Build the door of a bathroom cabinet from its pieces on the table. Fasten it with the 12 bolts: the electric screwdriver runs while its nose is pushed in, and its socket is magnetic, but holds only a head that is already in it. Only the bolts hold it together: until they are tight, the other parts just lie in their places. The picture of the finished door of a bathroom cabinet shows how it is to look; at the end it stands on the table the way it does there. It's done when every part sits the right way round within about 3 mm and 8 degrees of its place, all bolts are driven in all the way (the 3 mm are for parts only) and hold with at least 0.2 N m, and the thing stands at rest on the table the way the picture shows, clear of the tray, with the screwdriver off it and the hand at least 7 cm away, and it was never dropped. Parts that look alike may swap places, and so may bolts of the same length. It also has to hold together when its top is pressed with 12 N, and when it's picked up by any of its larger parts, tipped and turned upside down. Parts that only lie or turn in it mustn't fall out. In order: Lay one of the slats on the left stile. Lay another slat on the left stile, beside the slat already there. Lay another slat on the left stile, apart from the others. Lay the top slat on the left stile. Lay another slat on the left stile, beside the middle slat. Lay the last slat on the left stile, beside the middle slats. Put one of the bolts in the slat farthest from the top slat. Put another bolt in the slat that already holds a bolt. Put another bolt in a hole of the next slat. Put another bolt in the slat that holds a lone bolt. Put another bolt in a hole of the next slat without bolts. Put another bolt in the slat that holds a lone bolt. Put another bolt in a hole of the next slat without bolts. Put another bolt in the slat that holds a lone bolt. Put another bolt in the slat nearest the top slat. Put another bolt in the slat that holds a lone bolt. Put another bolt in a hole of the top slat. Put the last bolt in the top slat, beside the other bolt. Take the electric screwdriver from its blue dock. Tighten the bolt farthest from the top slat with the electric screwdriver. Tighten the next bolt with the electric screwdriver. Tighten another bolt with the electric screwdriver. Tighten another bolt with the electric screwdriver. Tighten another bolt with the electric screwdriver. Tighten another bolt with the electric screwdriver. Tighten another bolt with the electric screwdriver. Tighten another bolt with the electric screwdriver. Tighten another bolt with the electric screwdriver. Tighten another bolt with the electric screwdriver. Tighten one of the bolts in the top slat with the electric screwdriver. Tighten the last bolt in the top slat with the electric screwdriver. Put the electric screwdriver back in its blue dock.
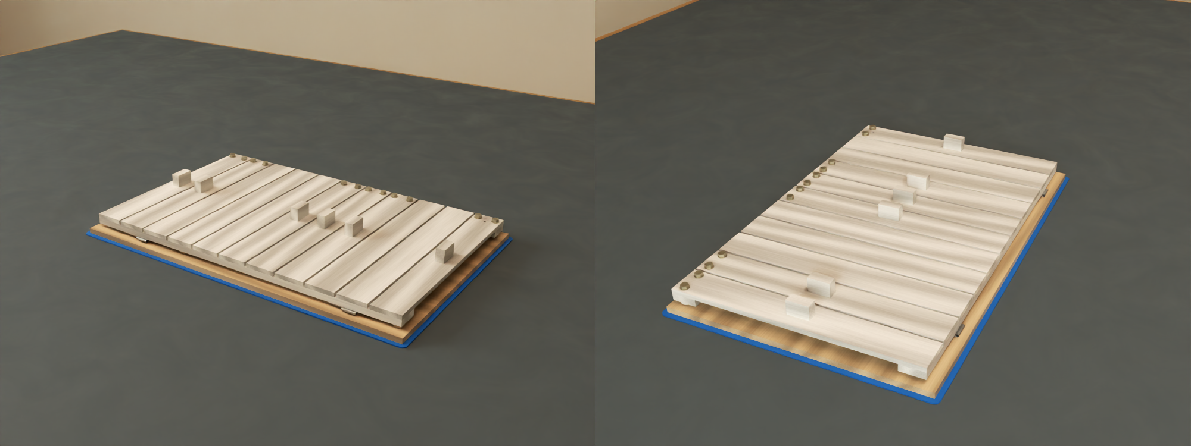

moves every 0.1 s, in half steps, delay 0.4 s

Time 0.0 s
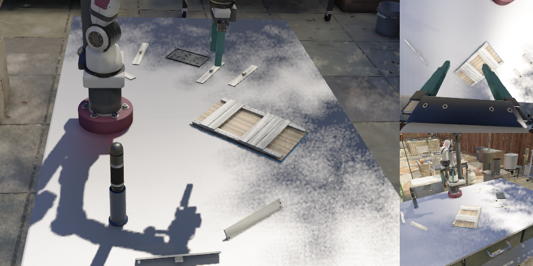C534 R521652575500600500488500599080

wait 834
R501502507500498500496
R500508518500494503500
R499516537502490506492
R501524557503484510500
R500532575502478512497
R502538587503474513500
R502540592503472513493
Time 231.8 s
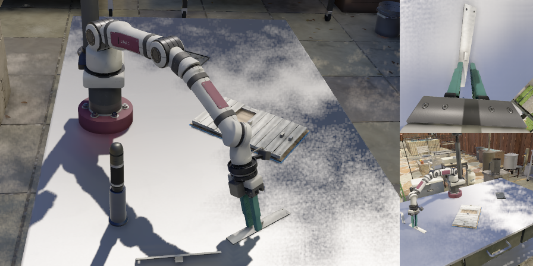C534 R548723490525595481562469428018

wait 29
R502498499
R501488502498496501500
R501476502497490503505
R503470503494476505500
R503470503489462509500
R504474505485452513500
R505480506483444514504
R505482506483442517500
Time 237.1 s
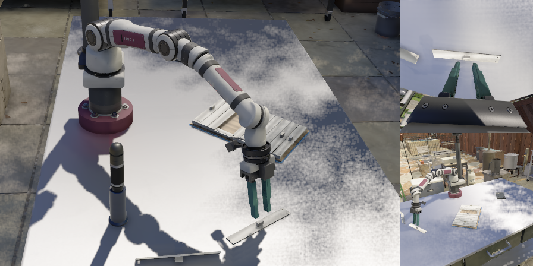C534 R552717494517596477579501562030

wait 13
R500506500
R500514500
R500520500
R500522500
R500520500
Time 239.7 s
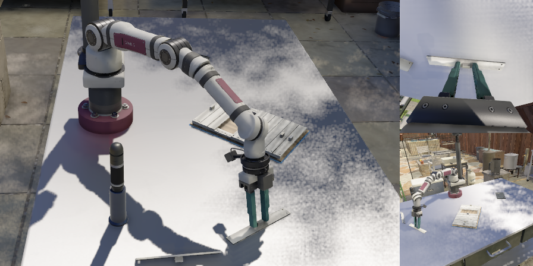C534 R552724494517596477579501561030

R500500500
hold
hold
hold
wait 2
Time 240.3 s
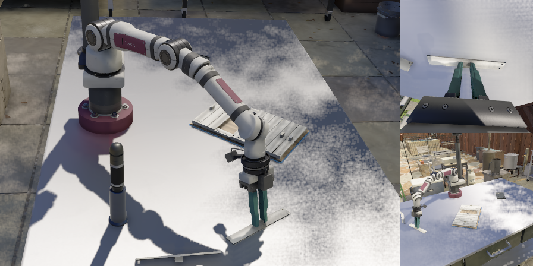C534 R552724494517596477579501561017

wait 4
R497498503
R492496509
R484496516
R476498525
R467500533
R461500538
R466502534
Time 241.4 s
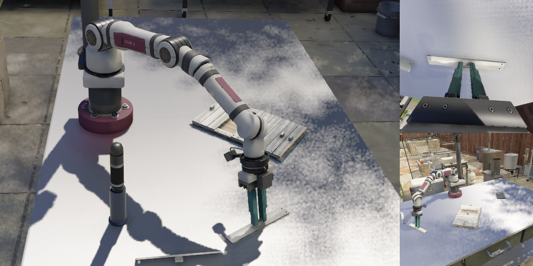C534 R551723495517596477579501561017

R475504526
R486502517
hold
hold
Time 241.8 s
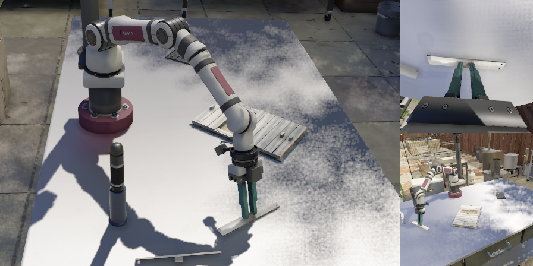C534 R544723502517596477579501562017

hold
hold
R500500500502500499515
R500500500502500499513
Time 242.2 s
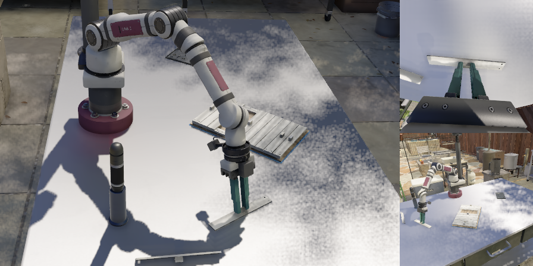C534 R542724505517596477579501562017

hold
hold
hold
hold
hold
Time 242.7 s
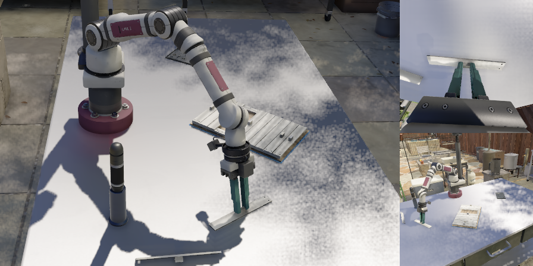C534 R542724505517596478579500562025

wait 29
R500490500
R500476500500500503500
R500464500505498509500
R500458500510498512500
R499460498514498514500
R499464498517498517500
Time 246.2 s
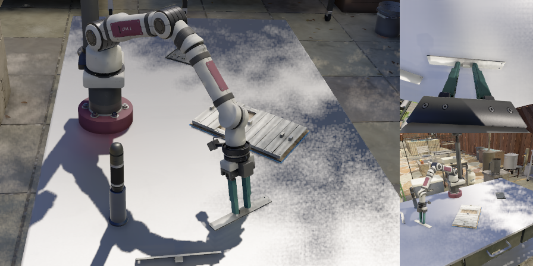C534 R542722505517596478579500561030

R500468500518500516500
R501472502517502512500
R501502502516502507500
R500534500511502504500
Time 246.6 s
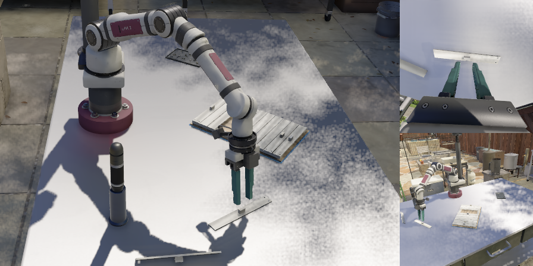C534 R541712504507599487578503563030

R500546500506502501500
R500538500
R500522500
hold
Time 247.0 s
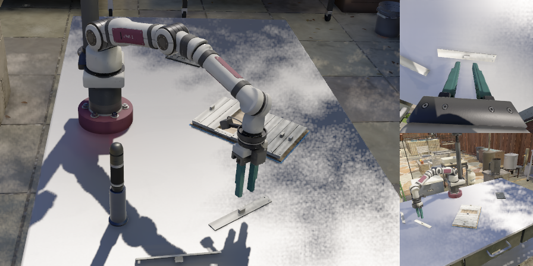C534 R542711505500600498578501562030

hold
hold
hold
hold
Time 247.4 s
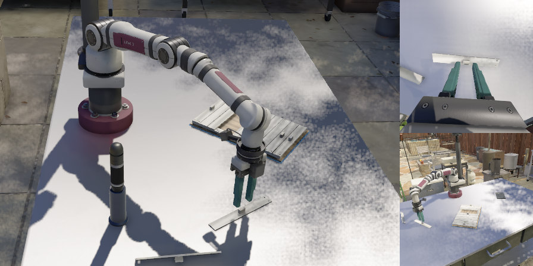C534 R541718505500600499579500562030

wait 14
R500502500
R500512500
R500520500
R500522500
R502522499
R500522500
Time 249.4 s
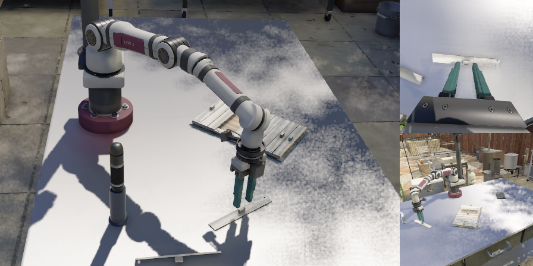C534 R541719505500600499579500562030

R500516500
R500508500
hold
hold
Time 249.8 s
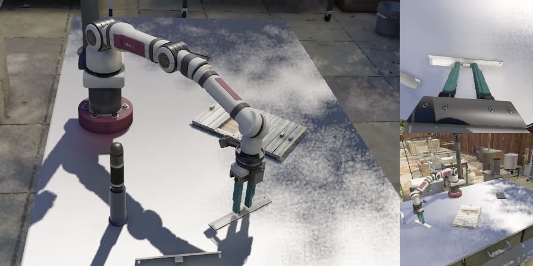C534 R541724505500600499579500562030

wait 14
R500500500501500502470
hold
hold
hold
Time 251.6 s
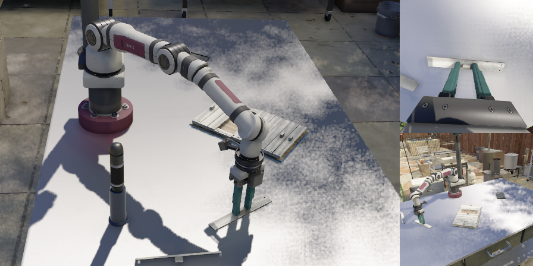C534 R541725505501600499579500562030

hold
hold
hold
hold
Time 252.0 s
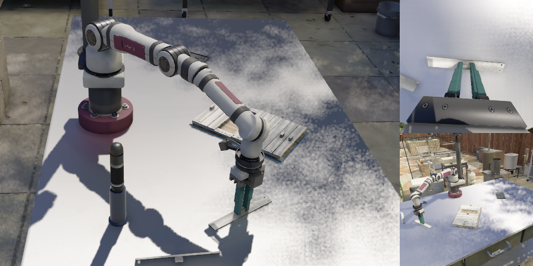C534 R541725505500600500579500562017

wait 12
R500498500
R500486500
R500470500
R500448503500498500500
R501432510501492502500
R500434531504474505500
R499448552506454508500
R501470567508442506500
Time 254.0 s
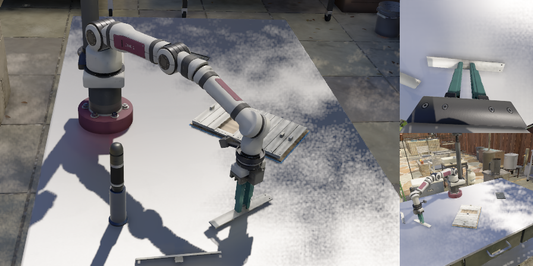C534 R542720505500600500579500562017

R502488571508436506500
R502498574509434505500
R501500572508434504500
R503500573508434504500
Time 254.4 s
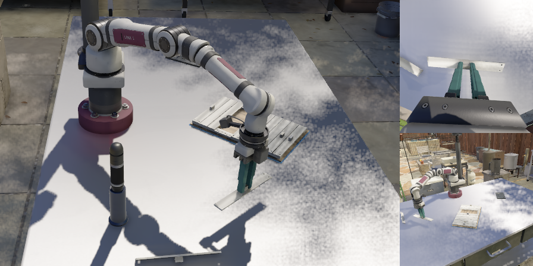C534 R542707512497600501562501579017

R503500573508434504500
R503500573508434501500
R504498570507434499500
R505498569507434499500
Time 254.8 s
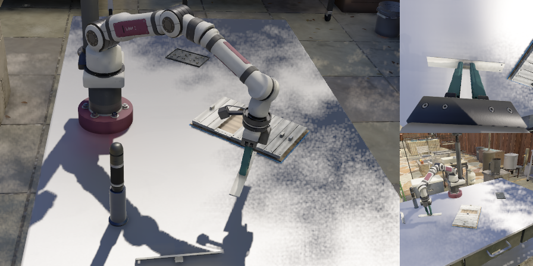C534 R543707529492600504512496599017

R505500569507434499500
R506500570507434499500
R506500570506434498500
R505500569506436498500
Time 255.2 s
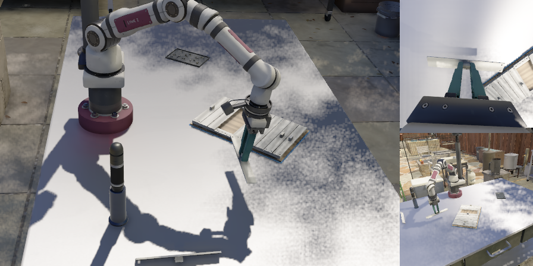C534 R544706543490599505470492595017

R505498566506436498500
R505498566507436496500
R505500566507434496500
R507500567505434496500
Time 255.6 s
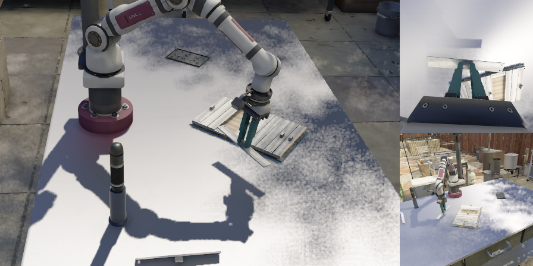C534 R545706558489599504428490569017

R505498566505436496500
R505500566505436496500
R505500566506436495500
R505500566505436493500
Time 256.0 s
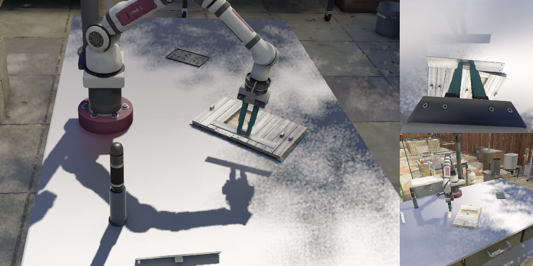C534 R546706572490599503404489526017

R507498565503434495500
R507498565503434495500
R507502565503436495500
R507510565502438493500
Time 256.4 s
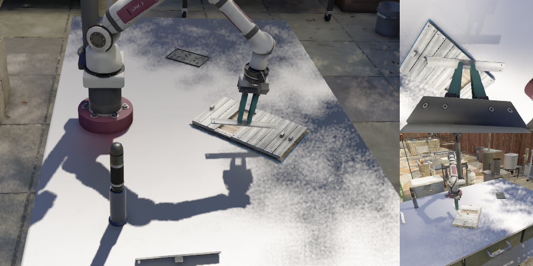C534 R547706587492600501403493478017

R507522559502442493500
R503540544503456495500
R502550527503474497500
R500546513502488499500
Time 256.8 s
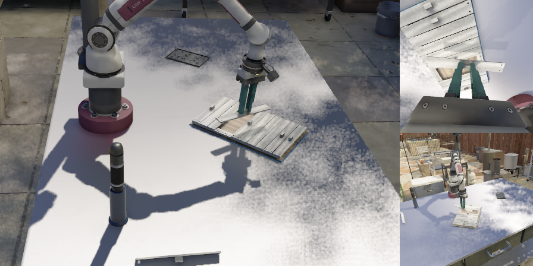C534 R548707602497600500428497431017

R500534503
R500520500
hold
hold
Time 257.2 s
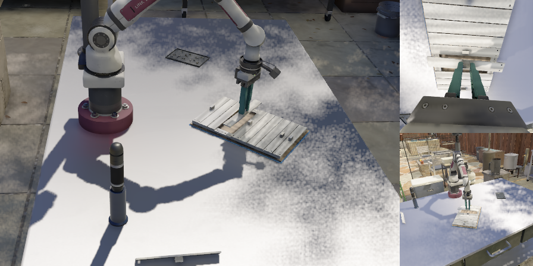C534 R549715609498600500446499416017

hold
hold
hold
hold
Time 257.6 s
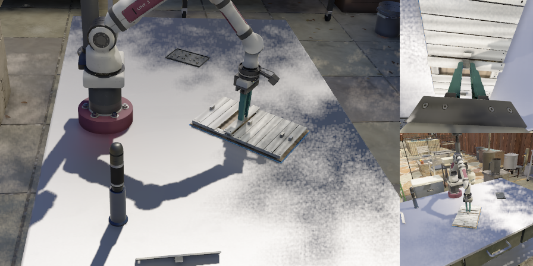C534 R549719609499600501446500416017

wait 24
R500502500
R500506500502500499500
R500510500
R500510500
R500508500
R501506502
R500504500
hold
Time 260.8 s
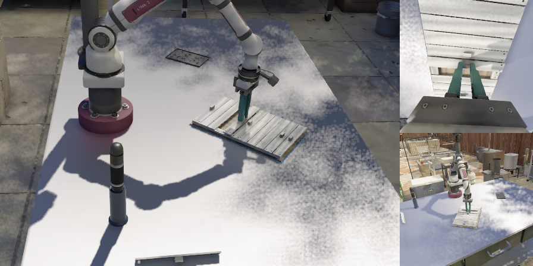C534 R549720609499600501446501416017

hold
hold
hold
hold
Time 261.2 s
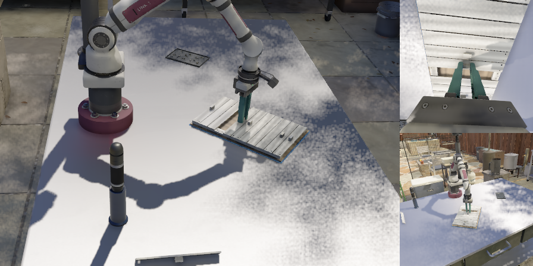C534 R549721609499600501446500416017

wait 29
R500502500502502499514
R500502500502502499513
R500502500500500500500
hold
hold
hold
hold
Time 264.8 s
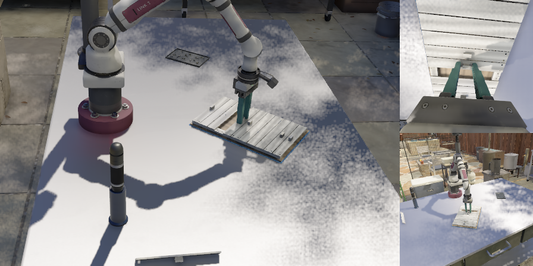C534 R549721609500600502445501416030

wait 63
R500496500
R500482500
R500466500
R500448497500502500500
R493442482500508503500
R482454453499522506500
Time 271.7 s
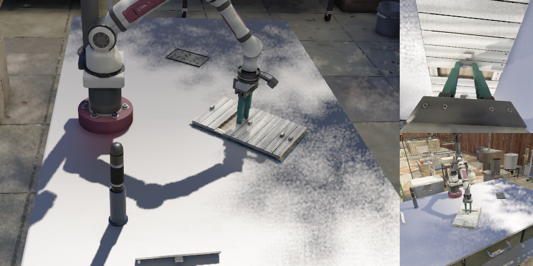C534 R549720609500600501445501416030

R471470428501536507500
R465486412499546508500
R462496404498550510500
R462500404496550508500
